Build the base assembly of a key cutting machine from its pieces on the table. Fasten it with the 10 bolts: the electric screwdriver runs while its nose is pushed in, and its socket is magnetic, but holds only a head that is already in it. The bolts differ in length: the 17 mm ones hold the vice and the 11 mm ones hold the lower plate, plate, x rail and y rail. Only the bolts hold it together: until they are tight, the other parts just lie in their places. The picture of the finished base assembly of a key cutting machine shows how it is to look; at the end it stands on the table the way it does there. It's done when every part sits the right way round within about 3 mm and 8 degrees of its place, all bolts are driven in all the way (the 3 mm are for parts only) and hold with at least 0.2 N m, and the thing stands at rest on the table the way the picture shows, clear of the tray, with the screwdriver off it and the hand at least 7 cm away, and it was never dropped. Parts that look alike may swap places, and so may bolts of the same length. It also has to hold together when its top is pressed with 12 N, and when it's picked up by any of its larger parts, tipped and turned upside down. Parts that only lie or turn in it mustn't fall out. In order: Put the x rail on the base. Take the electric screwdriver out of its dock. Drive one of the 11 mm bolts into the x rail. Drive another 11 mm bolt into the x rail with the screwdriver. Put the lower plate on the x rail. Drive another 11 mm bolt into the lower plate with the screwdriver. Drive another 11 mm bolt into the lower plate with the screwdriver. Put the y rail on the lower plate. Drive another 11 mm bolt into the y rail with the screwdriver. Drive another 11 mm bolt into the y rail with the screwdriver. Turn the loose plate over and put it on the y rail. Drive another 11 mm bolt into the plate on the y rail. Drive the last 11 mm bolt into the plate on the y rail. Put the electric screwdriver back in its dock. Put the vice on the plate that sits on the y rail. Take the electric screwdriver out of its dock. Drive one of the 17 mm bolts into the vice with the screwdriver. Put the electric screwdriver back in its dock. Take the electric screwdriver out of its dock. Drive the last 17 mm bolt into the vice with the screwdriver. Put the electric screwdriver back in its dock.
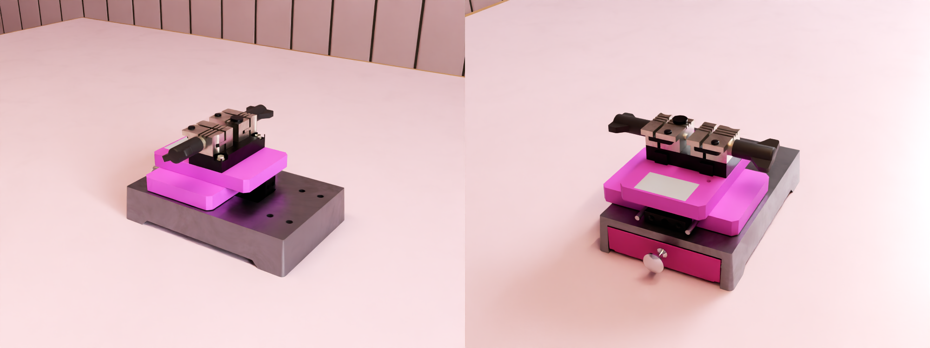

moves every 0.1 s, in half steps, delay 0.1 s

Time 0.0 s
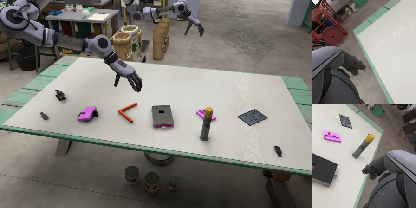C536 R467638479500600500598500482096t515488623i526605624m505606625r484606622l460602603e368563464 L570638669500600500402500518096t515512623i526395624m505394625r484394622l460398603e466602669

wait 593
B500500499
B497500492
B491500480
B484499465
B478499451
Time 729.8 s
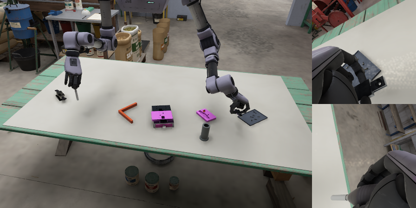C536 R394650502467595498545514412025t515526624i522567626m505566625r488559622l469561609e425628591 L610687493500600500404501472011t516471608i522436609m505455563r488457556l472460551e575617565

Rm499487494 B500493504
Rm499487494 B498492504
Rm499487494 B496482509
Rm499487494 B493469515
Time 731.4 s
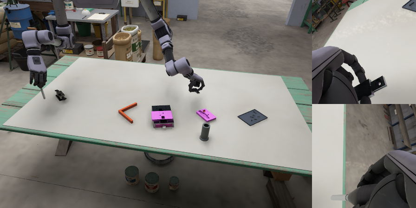C536 R348650504469595491565514426025t515526624i522567626m505566625r488559622l469561609e356628598 L560687548500600500414501449011t516471608i522436609m505455563r488457556l472460551e508617609

Rm499487494 B498488506
Rm499487494
Rm499487494
Rm499487494
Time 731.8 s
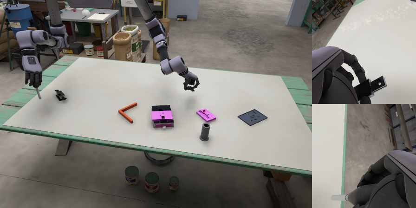C536 R344650503469595490567514427025t515526624i522567626m505566625r488559622l469561609e349628598 L555687553501600500415501447011t516471608i522436609m505455563r488457556l472460551e502617612

Rm499487495
Rm499487495
Rm499487494
Rm499487494 Li499507496
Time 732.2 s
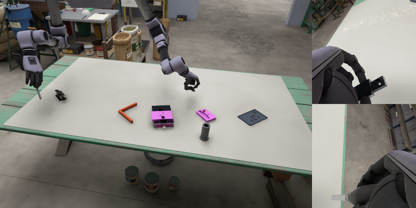C536 R344650503469595490567514427025t515526624i522567626m505566625r488559622l469561609e350628598 L556687552501600500415501447011t516471608i522436609m505455563r488457556l472460551e502617612

Rm499487494
Rm499487494
Rm499487494
Rm499487494
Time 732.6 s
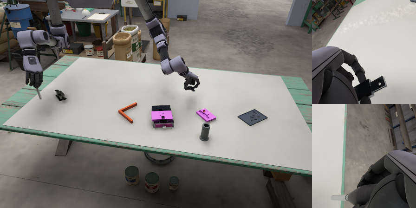C536 R344650503469595490567514427025t515526624i522567626m505566625r488559622l469561609e350628598 L555687553501600500415501447011t516471608i522436608m505455563r488457556l472460551e502617612

Rm499488494
Rm499488494 Lt501493498
Rm499488495 L494500493
Rm499487495 L486498485500502500500
Rm499487495 L473498471502504500500
Rm499487495 L460498458502506501500
Rm499487494 L448500444502508501500
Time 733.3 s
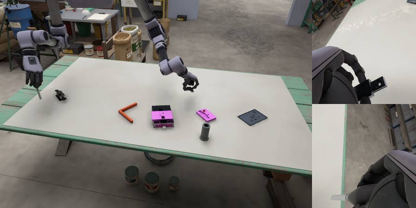C536 R344651503469595490567514427025t515526624i522567626m505566625r488559622l469561609e350628598 L553687549501600501414501449011t515471608i522436608m505455563r488457556l472460551e499619609

Rm499487494 L437502432502510501500
Rm499487494 L430502426502510501500i499506498
Rm499487495 L431502424502510501500
Rm499487495 L433500425502510501500
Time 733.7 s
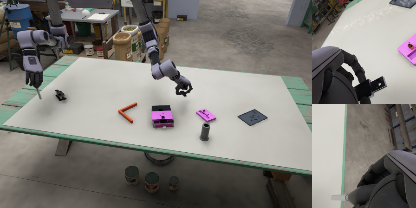C536 R344650503469595490567514427025t515526624i522567626m505566625r488559622l469561609e350628598 L540687536499600503411501454011t515471608i522436608m505455563r488457556l472460551e488623598

Rm499487494 L434500427502510501500
Rm499487494 L432500427502510501500
Rm499487494 L432500427502510501500
Rm499488494 L432500429502510501500
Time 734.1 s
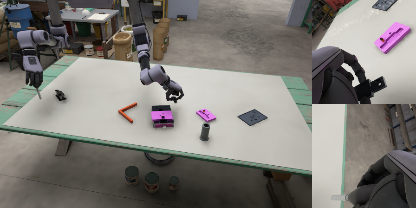C536 R344650503469595490567514427025t515526624i522567626m505566625r488559622l469561609e350628598 L525687520499600505408501461011t515471608i522436609m505455563r488457556l472460551e476624584

Rm499488494 L432502429502510501500
Rm499488495 L440506438502510501500
Rm499487495 L451510448500508502500
Rm499487495 L465516463500506500500
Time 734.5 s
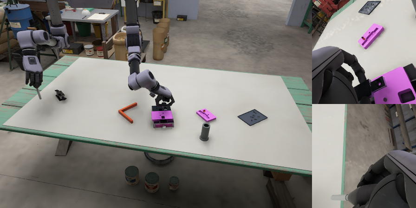C536 R344650503469595490567514427025t515526624i522567626m505566624r488559622l469561609e350628598 L511688505498600508405500468011t515471608i522436609m505455563r488457556l472460551e466620570

Rm499487495 L478522476
Rm499487494 L490522490
Rm499487494 L497516497500500502500
Rm499487494 L500508500
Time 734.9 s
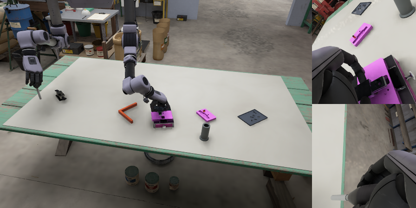C536 R344650503469595490567514427025t515526624i522567626m505566625r488559622l469561609e350628598 L506692500498600508404501471011t515471608i522436609m505455563r488457556l472460551e463617563

Rm499488495
Rm499488495
Rm499488495 L500500500
Rm499488494
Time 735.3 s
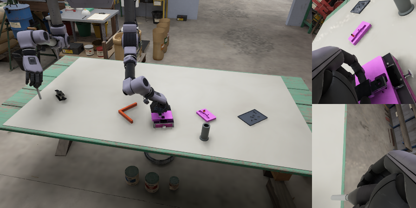C536 R344650503469595490567514427025t515526624i522567626m505566625r488559622l469561609e350628598 L506693500497600508404500471011t515471608i522436609m505455563r488457556l472460551e463616563

Rm499488494
Rm499488495
Rm499488495
Rm499488495
Rm499487495
Rm499487495
Rm499487495
Rm499488494
Rm499488494
Rm499488494
Rm499488495
Rm499488495
Rm499488495
Rm499488495
Rm499488495
Rm499488495
Rm499488495
Rm499488495
Rm499488495
Rm499488495
Rm499488495
Rm499488495
Rm499488495
Rm499488495
Rm499488495
Rm499488495
Rm499488495
Rm499488495
Rm499488495
Rm499488495
Rm499488495
Rm499488495
Rm499488495
Rm499488495
Rm499488495
Rt505539483m499488495
Rm499488495
Rm499488495
Rm499488495
Rm499488495
Rm499488495
Rm499488495
Rm499488495
Rm499488495
Rm499488495
Rm499488495
Rm499488495
Rm499488495
Rt506539483m499488495
Rm499488495
Rm499488495
Rm499488495
Rm499488495
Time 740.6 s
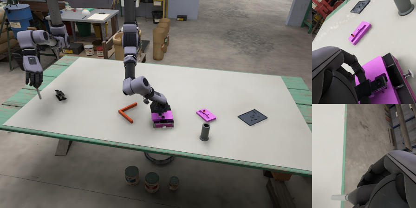C536 R344650503469595490567514427025t515526624i522567626m505566625r488559622l469561609e350628598 L506693500497600508404500471011t515471608i522436609m505455563r488457556l472460551e463616563

Rm499488495
Rm499488495
Rm499488495
Rm499488495
Rm499488495
Rm499488495
Rm499488495
Rm499488495
Rm499488495
Rm499488495
Rm499488495
Rm499488495
Rm499488495
Rm499488495
Rm499488495 L500502498502500500500
Rm499488495 L500506498504500499500
Rm499488495 L499510496506500499500
Rm499488495 L499510496508500498500
Rm499488495 L500508498
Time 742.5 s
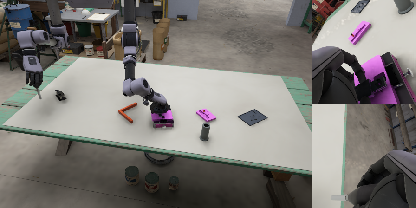C536 R344651503469595490567514427025t515526624i522567626m505566625r488559622l469561609e350628598 L506695500498599511404501471011t515471608i522436609m505455563r488457556l472460551e463614560

Rm499488495 L500506498
Rm499488495 L500504500
Rm499488495
Rm499488495
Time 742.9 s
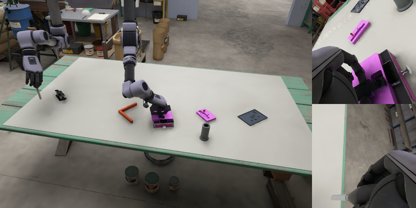C536 R344651503469595490567514427025t515526624i522567626m505566625r488559622l469561609e350628598 L505696500499599513404503471011t515471608i522436609m505455563r488457556l472460551e463612556

Rm499488495
Rm499488495
Rm499488495
Rm499488495 L500500500
Rm499488495 L500502500
Rm499488495 L502504500502502500500
Rm499488495 L502506500
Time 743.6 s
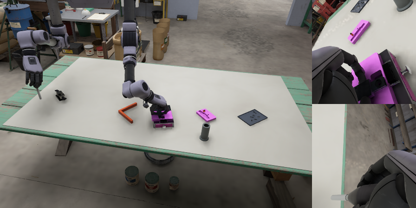C536 R344651503469595490567514427025t515526624i522567626m505566625r488559622l469561609e350628598 L506697500499599513404503471011t515471608i522436609m505455563r488457556l472460551e463612556

Rm499488495 L500506500
Rm499488495 L500508502
Rm499488495
Rm499488495 L500498500
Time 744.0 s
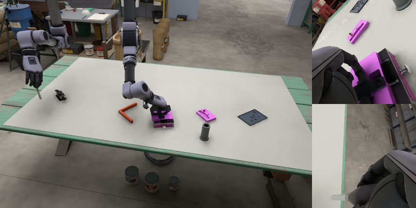C536 R344650503469595490567514427025t515526624i522567626m505566625r488559622l469561609e350628598 L506698500499599514404503472010t515471608i522436609m505455563r488457556l472460551e463611555

Rm499488495
Rm499488495
Rm499488495
Rm499488495
Rm499488495
Rm499488495
Rm499488495
Rm499488495 L500500500
Rm499488495 L499502502
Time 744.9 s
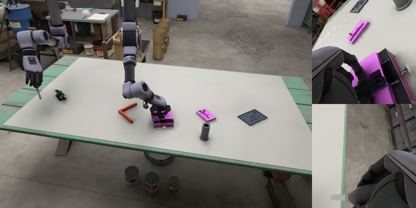C536 R344650503469595490567514427025t515526624i522567626m505566625r488559622l469561609e350628598 L506697500499599514404503472011t515471608i522436609m505455563r488457556l472460551e463611555

Rm499488495 L499504502498498500500
Rm499488495 L498504500498496500500
Rm499488495 L500502498
Rm499488495 L500502498500502500500
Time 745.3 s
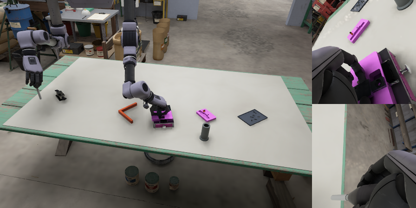C536 R344650503469595490567514427025t515526624i522567626m505566625r488559622l469561609e350628598 L506698500499599513405503470010t515471608i522436609m505455563r488457556l472460551e463612556

Rm499488495 L500502498500504500500
Rt504537483i498474490m499487495r500497500l501497500 L502502500500506500500i500505498
Rm499487495 L502502501
Rm499487495 L503502503500498500500
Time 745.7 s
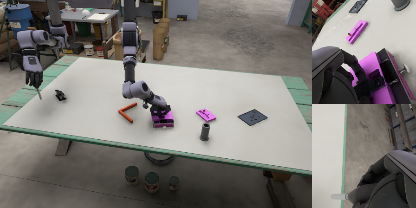C536 R344651503469595490567514427020t515529624i522565626m505564624r488558622l469559609e350628598 L506698500499599513404502473008t515470608i522438608m505455563r488457556l472460551e463612556

Rm499487495 L503500503502494500500
Rm499487495 L500500502501494498500t501494499i499505498
Rm499487495
Rm499488495 L500502500500502500500
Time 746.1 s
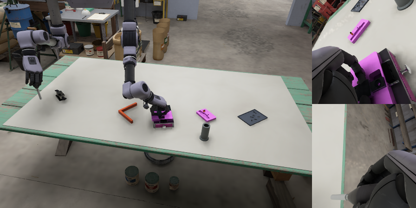C536 R344650503469595490567514427020t515529624i522565626m505564624r488556622l470558609e350628598 L506698500499599513405503470007t516469608i522439608m505455563r488457556l472460551e463611555

Rm499488495
Rm499488495 L500502500500502500500
Rm499488495
Rm499488495
Rm499488495
Rm499488495
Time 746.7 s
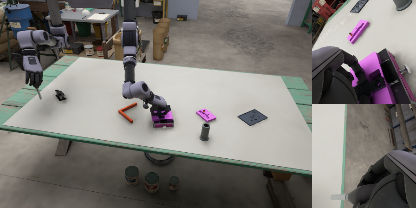C536 R344650503469595490567514427020t515529624i522565626m505564624r488556622l470558609e350628598 L506698500499599513404503472007t515469608i522439608m505455563r488457556l472460551e463611555

Rm499488495 Lt502495499i500504498
Rm499488495 Lt501498499i500502499
Rm499488495 Lt500501500i500499500
Rm499488495
Rm499488495 Lt500501500i500499500
Rm499488495 Lt500501500i500499500
Rm499488495 Lt500503501i500498500
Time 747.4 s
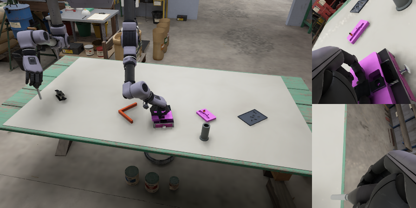C536 R344650503469595490567514427020t515529624i522565626m505564624r488556622l470558609e350628598 L506698500499599513404503472009t515470607i522437608m505455563r488457556l472460551e463611555

Rm499488495 Lt500508501i501493500m500501502r500501502l500501502
Rm499488495 Lt500511503i501490501m500501506r500501505l500501504
Rt505542480i498473490m500488496l500499500 Lt500511503i500493501m500500507r500501505l500501504
Rr500499500 Lt500508501m500500506r500501505l500501505
Rl500499500 Lt501506501m500500506r500501505l500501504
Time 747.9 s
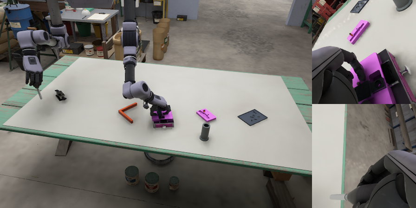C536 R344650503469595490567514427019t515529624i522564626m505563625r488556622l470558609e350628598 L506698500499599513404503472021t515478608i523428609m505456568r488458560l473461554e463611555

Ri498473489m500488495 Lr500501504l500501504
L496502501m500500503r500501503
L496498501t501498500i500502500
L496488501t501494500i500505499m500500497r500500498l500500498
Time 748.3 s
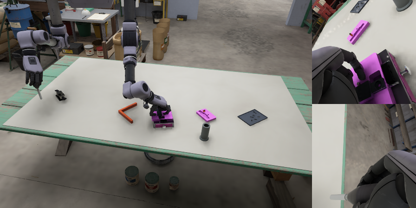C536 R344651503469595490567514427019t515529624i522564626m505563625r488555622l470557609e350628598 L506697500499599513404503472025t515482608i523428609m505456574r489459565l473462559e463612555

L498474500t500492498i499506498r500500497
L500458500t499500500i500498500m500500501r500500501l500500501
L500448498i500496501
L500446498
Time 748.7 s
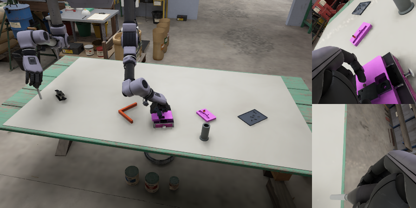C536 R344650503469595490567514427019t515529624i522564626m505563625r488555622l470557609e350628598 L506692500499599513404503472017t516476607i523432608m505456572r489460563l473462558e463615560

L500448498
L500460500
L500474500
L500486500
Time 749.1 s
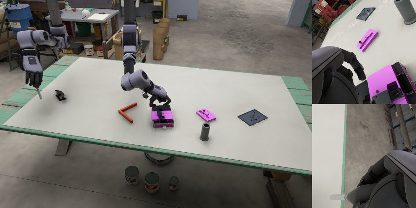C536 R344650503469595490567514427019t515529624i522564626m505563625r488555622l470557609e350628598 L506681500499599513404503472023t515480608i523428609m505456574r489460566l473462560e462617564

hold
hold
hold
hold
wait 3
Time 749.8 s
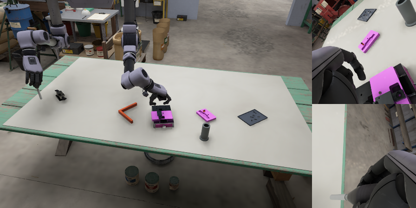C536 R344650503469595490567514427019t515529624i522564626m505563625r488555622l470557609e350628598 L506680500499599513404503472023t515480608i523428609m505456574r489460566l473462560e462617564

hold
hold
hold
hold
hold
hold
hold
hold
hold
hold
Rt506541480
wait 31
Rt507540481
hold
hold
Rt505540481
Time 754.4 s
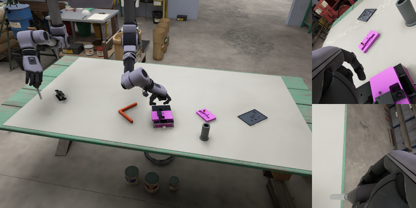C536 R344650503469595490567514427019t516529624i522564626m505562625r488555622l470557609e350628598 L506680500499599513404503472023t515480608i523428609m505456574r489460566l473462560e462617564

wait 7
Ri498472488
hold
hold
hold
hold
hold
hold
Rt504540481
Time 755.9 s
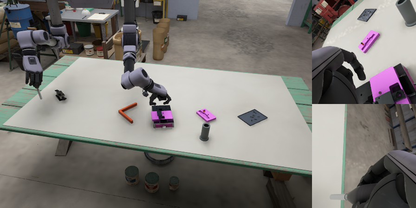C536 R344650503469595490567514427019t516529624i522564626m505562625r488555622l470557609e350628598 L506680500499599513404503472023t515480608i523428609m505456574r489460566l473462560e462617564

hold
hold
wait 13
Rt506540481
Rm500488494
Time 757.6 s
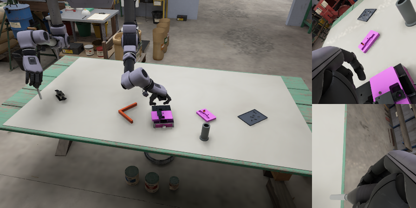C536 R344650503469595490567514427019t515529624i522564626m505562625r488555622l470557609e350628598 L506680500499599513404503472023t515480608i523428609m505456574r489460566l473462560e462617564

hold
Rt505540481
hold
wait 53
B501502502
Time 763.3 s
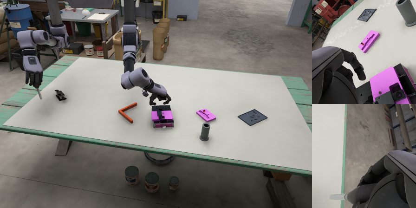C536 R344650503469595490567514427019t516529624i522564626m505562625r488555622l470557609e350628598 L506680500499599513404503472023t515480608i523428609m505456574r489460566l473462560e462617564

Rt504539482 B505508506
B509516513
B514525519
B518532525
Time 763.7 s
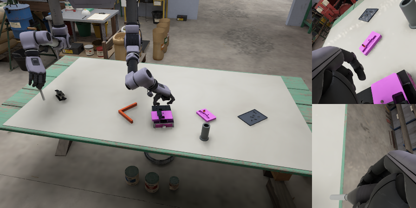C536 R351650499469595489569514429019t515529624i522564626m505562625r488555622l470557609e353628595 L513680500499599513405503469023t515480608i523428609m505456574r489460566l473462560e467617564

Rt505540482 B522540531
B525545536
B528551540
B529555543
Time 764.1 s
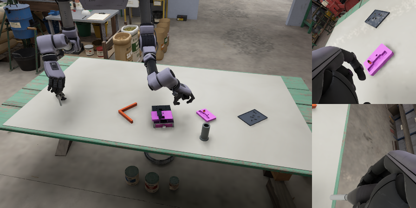C536 R381650487471595486576514436019t515529624i522564626m505562625r488555622l470557609e372628583 L542680503498599513408503460023t515480608i523428609m505456574r489460566l473462560e488617562

B531559546
B532561548
B533561548
B532561548
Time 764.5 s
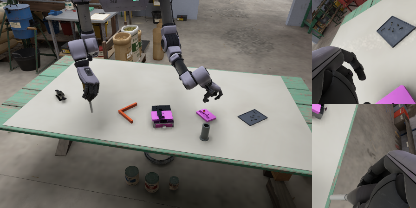C536 R426650474473595482584514447019t515529624i522564626m505562625r488555622l470557609e403628568 L583680512496599513415503448023t515480608i523428609m505456574r489460566l473462560e520617563

B532560547
Rt506540482 B531559546
B529554542
B527549539
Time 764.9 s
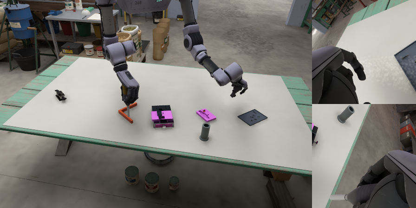C536 R473650467476595479590514459019t515529624i522564626m505562625r488555622l470557609e436628557 L623679527494599512423503436023t515480608i523428609m505456574r489460566l473462560e553617569

Rt506540481 B524543535
B520537530
B517531525
B513523518
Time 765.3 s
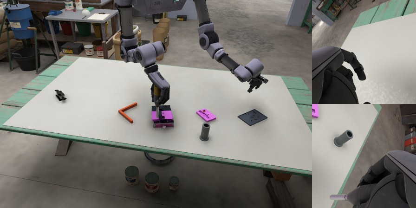C536 R506650466478595476594514469019t515529624i522564626m505562625r488555622l470557609e462628552 L649680541493599511430503429023t515480608i523428609m505456574r489460566l473462560e577617576

B508515511
B504507505
hold
hold
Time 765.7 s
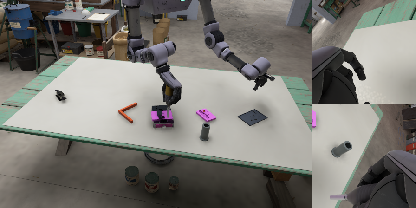C536 R516651467479595476595514472019t515529624i522564626m505562625r488555622l470557609e472628551 L657680546492599511432503427023t515480608i523428609m505456574r489460566l473462560e586617580

Rt507540481
hold
hold
hold
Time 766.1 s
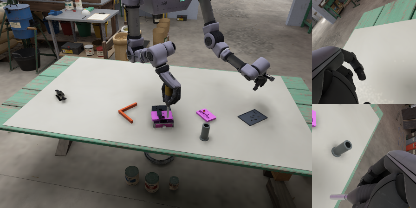C536 R515650467479595475595514471019t516529624i522564626m505562625r488555622l470557609e472628551 L656680546492599511432503427023t515480608i523428609m505456574r489460566l473462560e586617579

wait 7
Ri498472487
hold
hold
Ri498472488m500488495 Lt500499500
R502498501500496498500 L500500498500504500500t500496500i499503500
R507498504501492498500 L499502494498512500500t500492500i499507500
R514496507503482493500 L497508488497524503500t500490500i499510500
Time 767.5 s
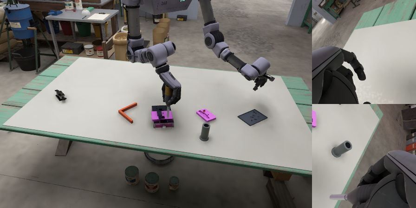C536 R516650467479595475595513472019t516529624i522564626m505562625r488555622l470557609e472628551 L656680546493599511431503428021t515479608i523429609m505456574r489460566l473462560e586617580

R521496512504472489500t505540481 L498512482497536503500t500491500i499511500
R528496516503462487500 L494514475495548503500i499505500
R535496519500454484500 L493516469493558504500t500496500i499504500
R540496522500448482500t506540481 L492516467492562502500t501505499i500503499
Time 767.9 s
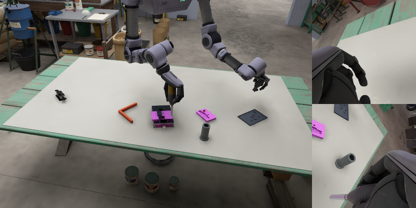C536 R520650469491596474599507492019t515529624i522564626m505562625r488555622l470557609e468628548 L655682542493599511415499448005t515468608i522440609m505456574r489460566l473462560e582620583

R542498523498446482500 L492516465492564502500t501497497i499511495m500500498r500500498l500500498
R542498521494448483500 L492518465492564502500t502486492i498517489m500500497r500500497
R544498521492448481500 L492520465490566502500t503480490i499518488m500500497r500500497l500500497
R542498521490448482500 L492520467492564502500t502486494i500508495m500500497r500500497
